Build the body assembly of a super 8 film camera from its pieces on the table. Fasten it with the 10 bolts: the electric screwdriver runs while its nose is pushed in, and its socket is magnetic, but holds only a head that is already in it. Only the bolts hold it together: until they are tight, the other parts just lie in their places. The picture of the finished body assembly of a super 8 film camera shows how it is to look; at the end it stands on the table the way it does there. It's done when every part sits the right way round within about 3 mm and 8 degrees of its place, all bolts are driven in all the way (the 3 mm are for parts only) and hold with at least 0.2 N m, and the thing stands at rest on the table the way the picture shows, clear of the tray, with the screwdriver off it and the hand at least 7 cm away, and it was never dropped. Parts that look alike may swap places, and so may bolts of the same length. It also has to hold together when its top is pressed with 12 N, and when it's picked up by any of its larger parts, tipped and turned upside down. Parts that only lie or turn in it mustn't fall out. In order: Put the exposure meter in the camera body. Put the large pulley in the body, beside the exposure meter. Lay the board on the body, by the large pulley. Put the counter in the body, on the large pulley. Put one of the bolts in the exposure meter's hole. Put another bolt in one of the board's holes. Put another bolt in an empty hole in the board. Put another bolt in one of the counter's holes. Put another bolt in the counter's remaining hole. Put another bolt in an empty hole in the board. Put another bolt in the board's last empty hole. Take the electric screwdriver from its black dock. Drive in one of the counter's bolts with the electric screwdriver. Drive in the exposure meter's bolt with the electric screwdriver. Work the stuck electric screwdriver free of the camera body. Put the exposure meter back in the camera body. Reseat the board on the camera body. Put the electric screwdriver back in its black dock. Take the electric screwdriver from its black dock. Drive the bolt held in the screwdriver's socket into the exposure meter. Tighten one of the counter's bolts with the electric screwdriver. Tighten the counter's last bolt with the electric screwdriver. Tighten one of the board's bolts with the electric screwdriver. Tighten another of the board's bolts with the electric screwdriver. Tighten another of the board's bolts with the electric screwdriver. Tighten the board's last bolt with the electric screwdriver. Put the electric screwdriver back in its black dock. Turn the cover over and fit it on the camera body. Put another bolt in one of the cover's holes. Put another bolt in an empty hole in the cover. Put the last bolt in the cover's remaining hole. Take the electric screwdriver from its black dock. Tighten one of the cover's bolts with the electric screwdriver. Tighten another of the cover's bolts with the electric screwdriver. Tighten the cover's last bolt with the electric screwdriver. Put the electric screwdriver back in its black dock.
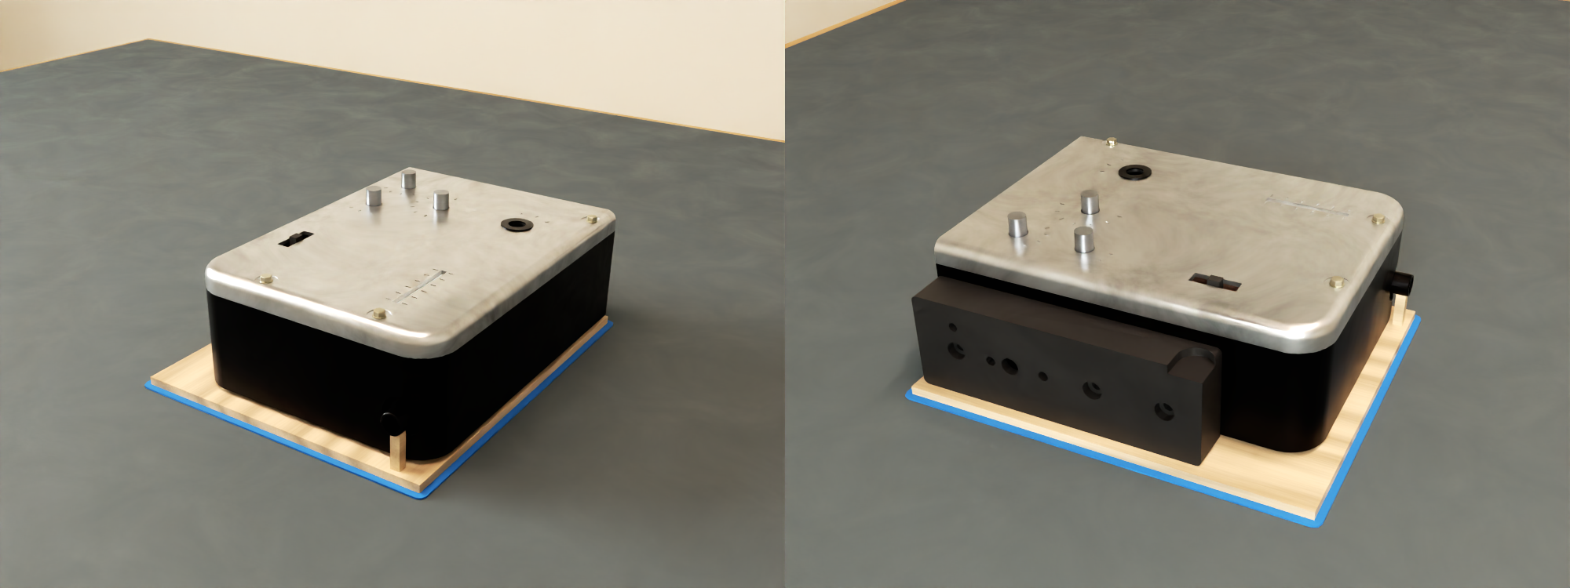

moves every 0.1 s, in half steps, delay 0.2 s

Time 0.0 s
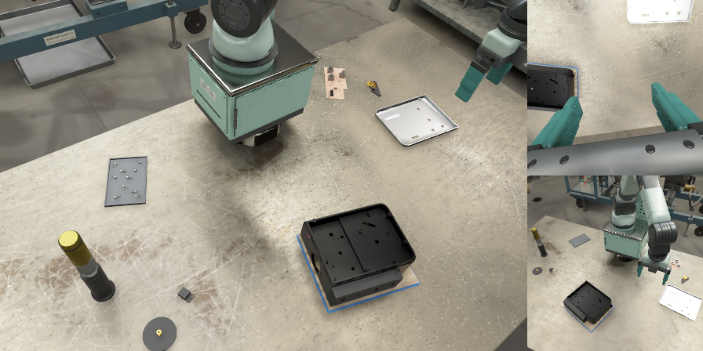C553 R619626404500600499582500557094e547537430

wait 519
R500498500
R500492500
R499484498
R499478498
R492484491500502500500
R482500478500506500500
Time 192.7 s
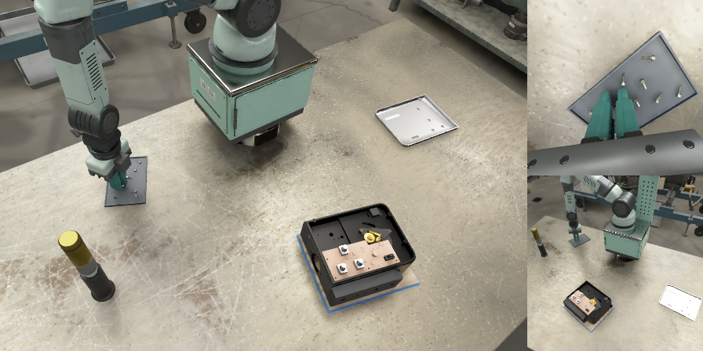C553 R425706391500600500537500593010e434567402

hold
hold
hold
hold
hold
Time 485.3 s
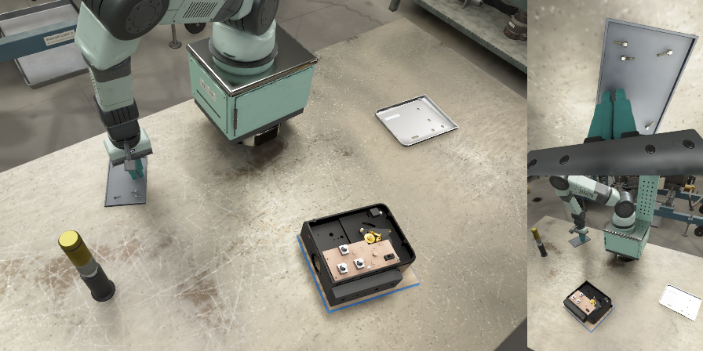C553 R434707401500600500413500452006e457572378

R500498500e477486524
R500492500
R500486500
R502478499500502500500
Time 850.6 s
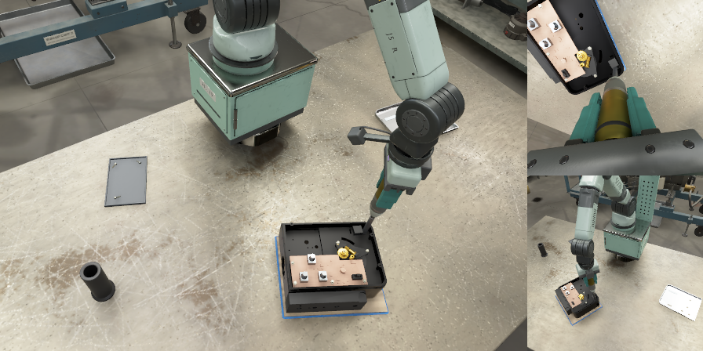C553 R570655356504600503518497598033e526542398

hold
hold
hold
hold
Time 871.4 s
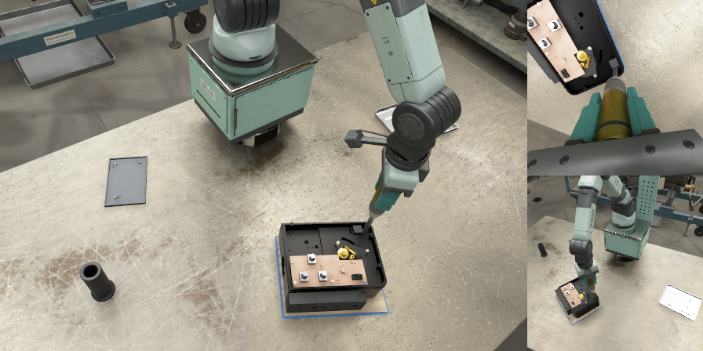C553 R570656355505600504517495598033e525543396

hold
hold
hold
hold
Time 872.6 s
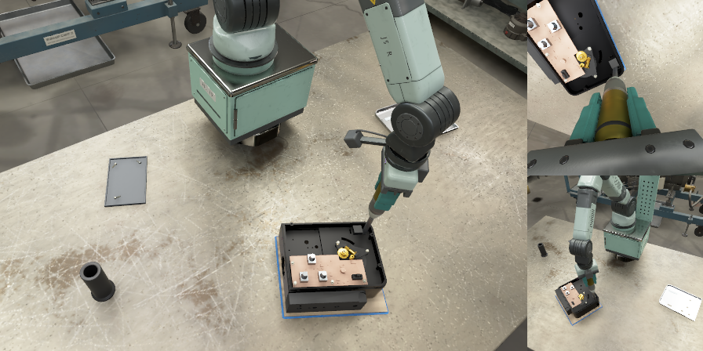C553 R570656355506600504518495598033e525543396

hold
hold
hold
hold
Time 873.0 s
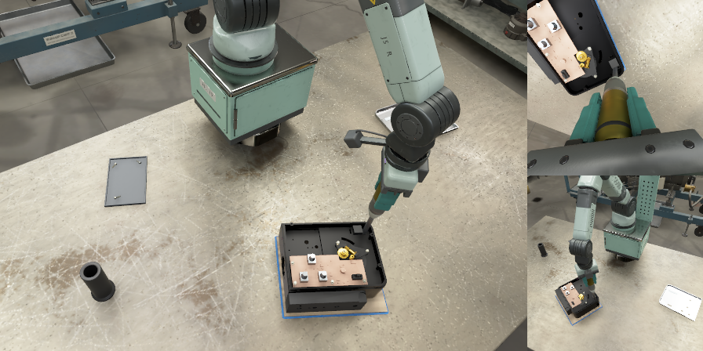C553 R570656355505600504518495598033e525543396

hold
hold
hold
hold
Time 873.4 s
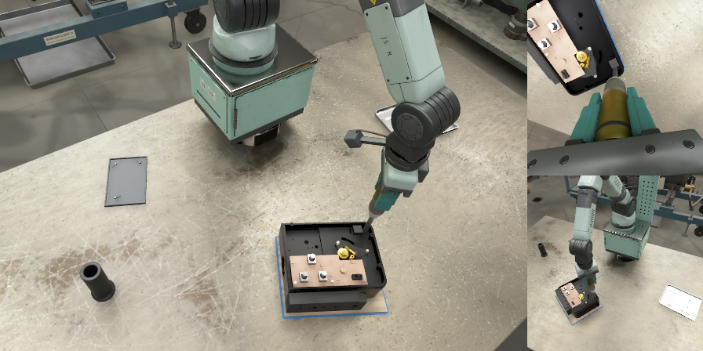C553 R570656355505600504518495598033e525543396

hold
hold
R496508498502500496500
hold
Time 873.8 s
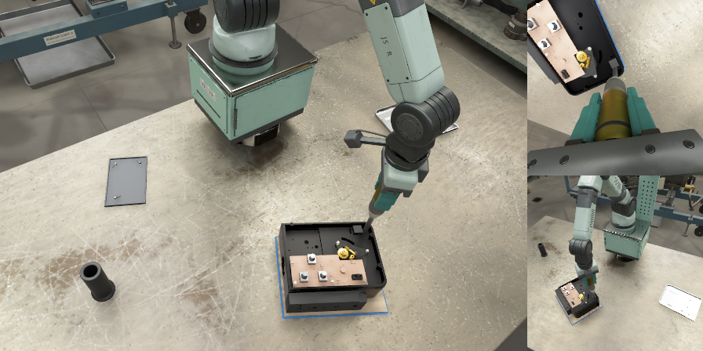C553 R570656355506600504518495598033e525543396

R496508498503500493500
R495508496
hold
hold
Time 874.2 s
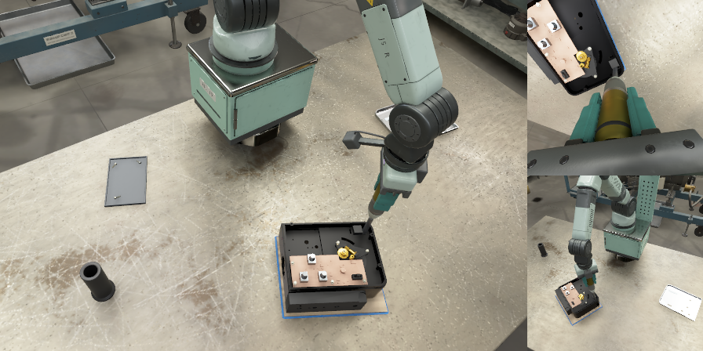C553 R569656355506600505518494598033e524543396

hold
R496506498
hold
hold
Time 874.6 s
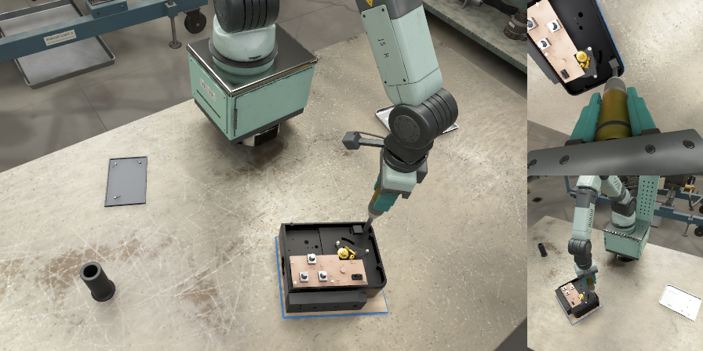C553 R569656355507600505517494598033e524543396

R496508498
hold
hold
hold
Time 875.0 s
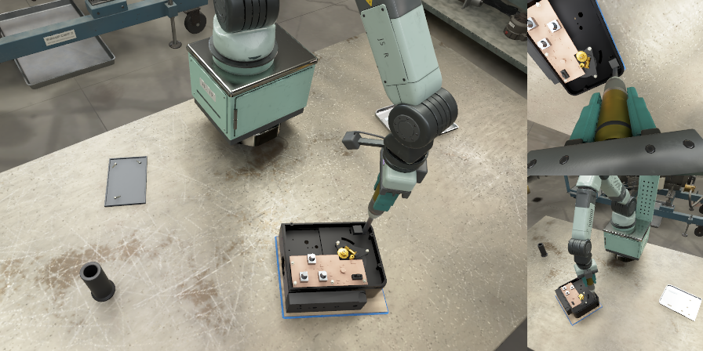C553 R569656355507600505517494598033e524543396

hold
hold
hold
hold
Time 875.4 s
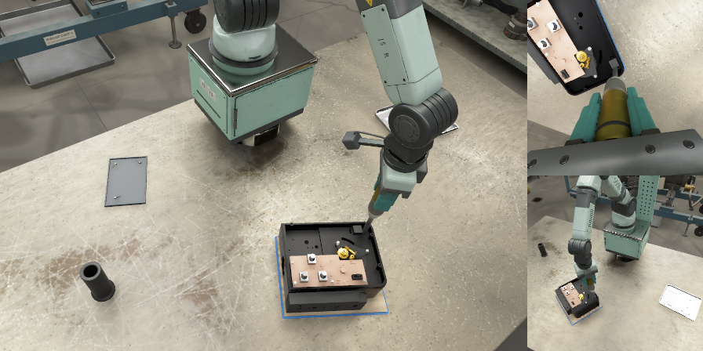C553 R569656355507600505517494598033e524543396

hold
hold
hold
hold
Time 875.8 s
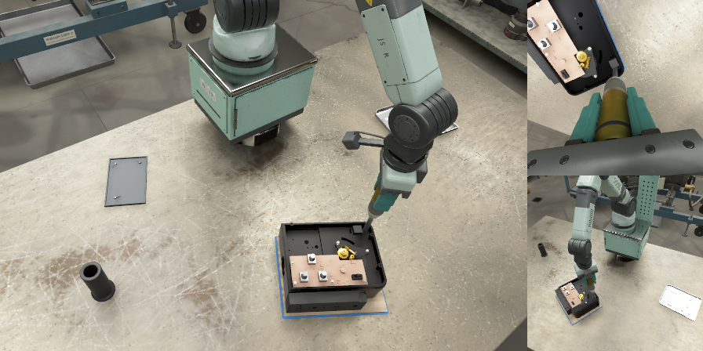C553 R569656355507600505517494598033e524543396

hold
hold
hold
R495508496503502493500
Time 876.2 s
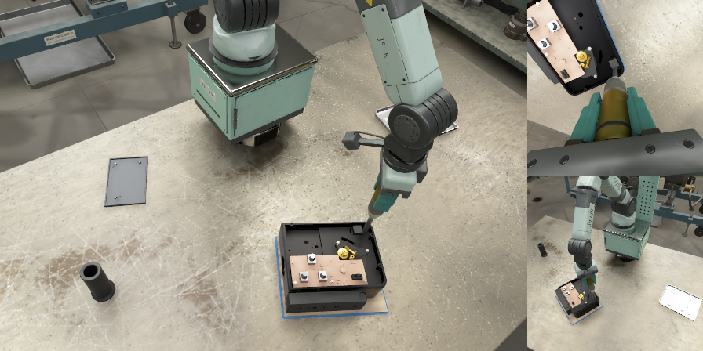C553 R569656355507600505517494598033e524543396

hold
R492508495
R492508495505500492500
hold
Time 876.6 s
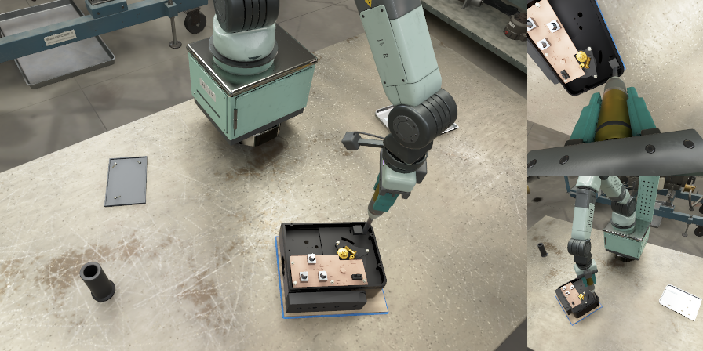C553 R569656355507600505518494598033e524543396

R492508495505502492500
hold
hold
R492508495
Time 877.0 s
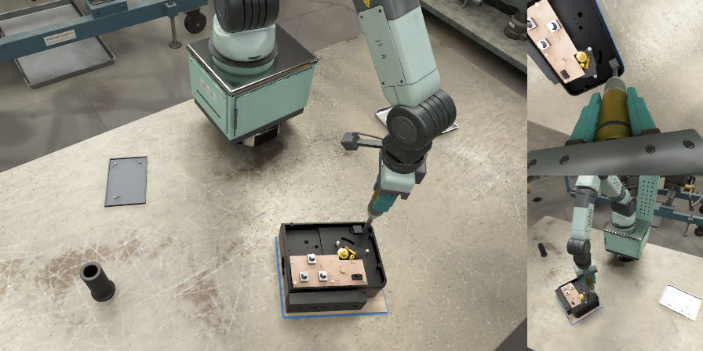C553 R569656355508600506518493598033e524543395

hold
hold
hold
hold
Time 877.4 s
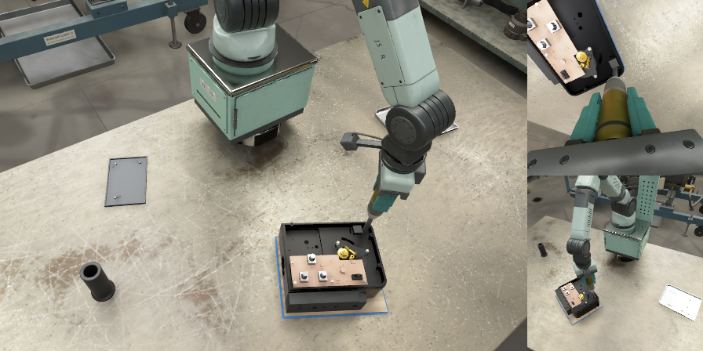C553 R569656354508600506518493598033e523543395

hold
hold
hold
hold
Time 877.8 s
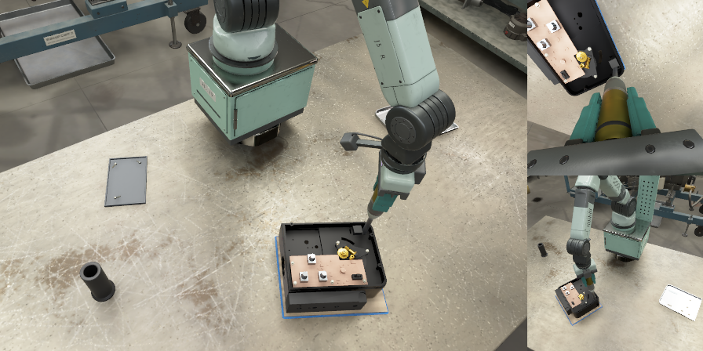C553 R569656354508600506518493598033e523543395

hold
hold
hold
hold
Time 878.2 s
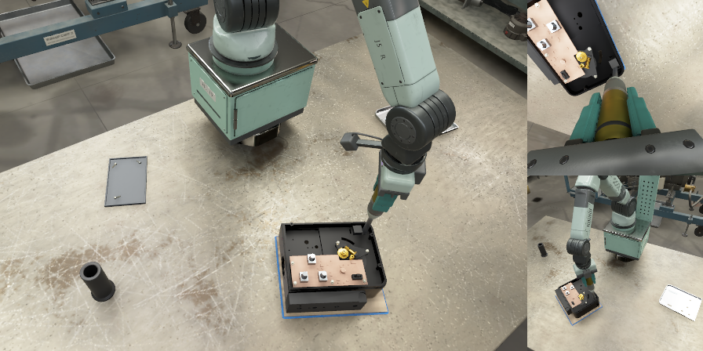C553 R569656354508600506518493598033e523543395

hold
hold
hold
hold
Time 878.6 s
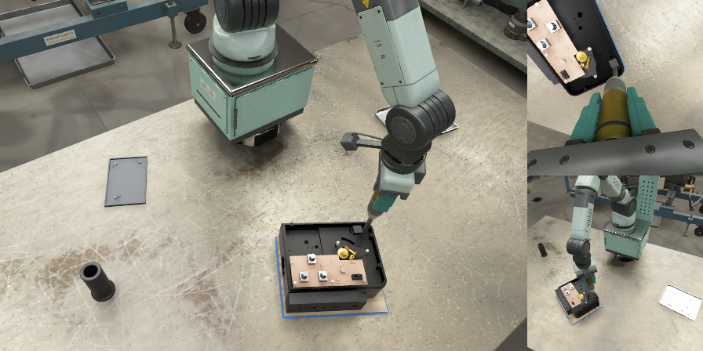C553 R569656354508600506518493598033e523543395

hold
hold
hold
hold
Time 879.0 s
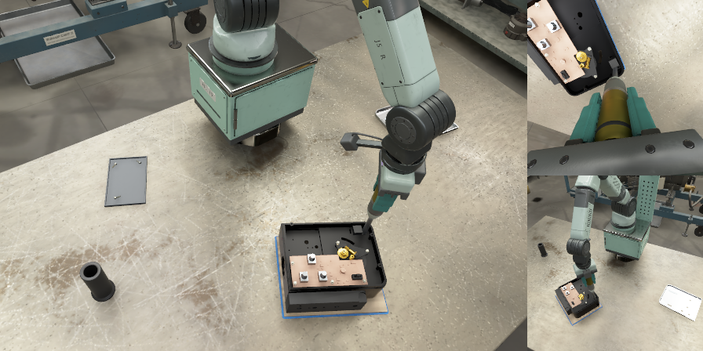C553 R569656354508600506518493598033e523543395

hold
hold
hold
hold
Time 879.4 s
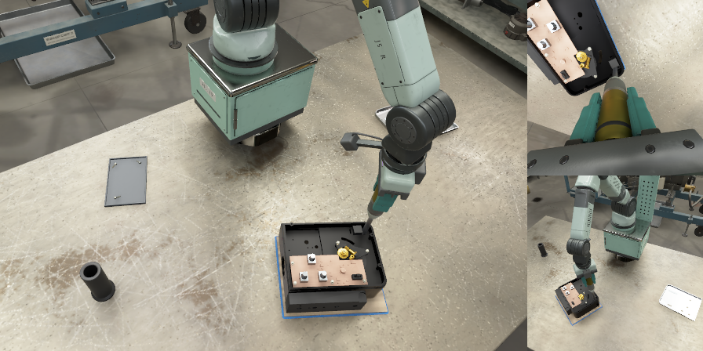C553 R569656354508600506518493598033e523543395

hold
hold
hold
hold
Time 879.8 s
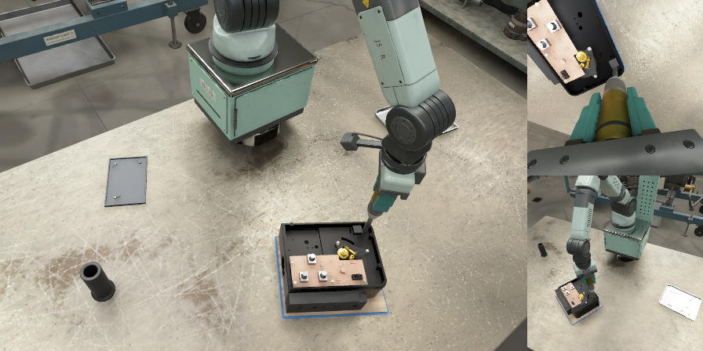C553 R569656354508600506518493598033e523543395

hold
hold
hold
hold
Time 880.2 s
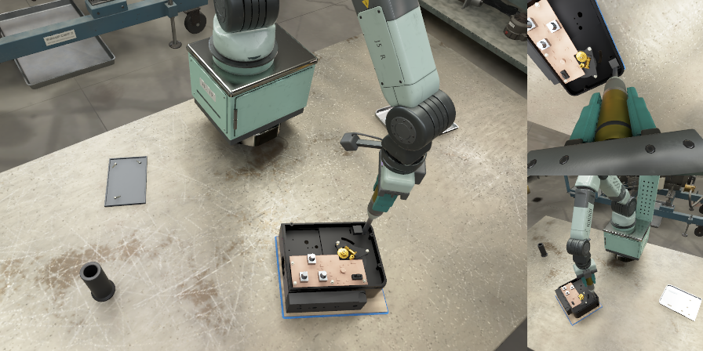C553 R569656354508600506518493598033e523543395

hold
hold
hold
hold
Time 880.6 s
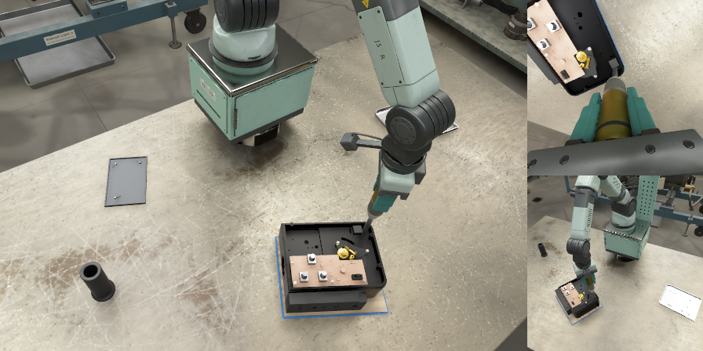C553 R569656354508600506518493598033e523543395

hold
hold
hold
hold
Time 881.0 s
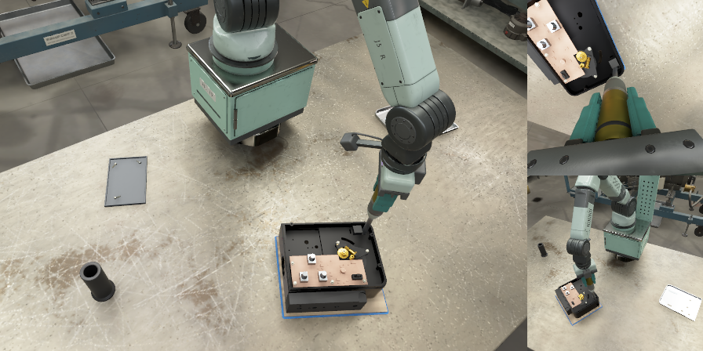C553 R569656354508600506518493598033e523543395

hold
hold
hold
hold
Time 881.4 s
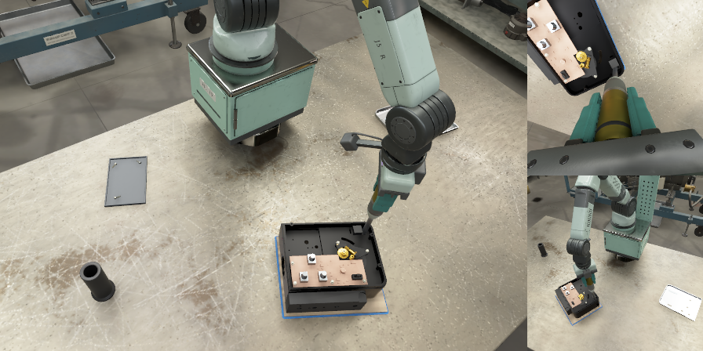C553 R569656354508600506518493598033e523543395

hold
hold
hold
hold
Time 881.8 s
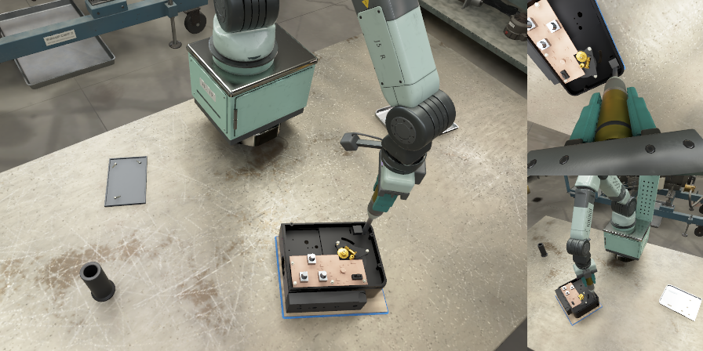C553 R569656354508600506518493598033e523543395

hold
hold
hold
hold
